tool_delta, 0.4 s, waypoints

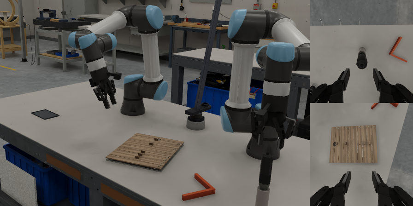R -182 457 1504, 34 94 -7, -38 7 -92, 50. L 367 425 1031, 0 100 -4, -75 3 66, 55. Camera 698, 1 29 96, 100 -3 0

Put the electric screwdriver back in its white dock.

R500500500500500500500 L501499472500499500500
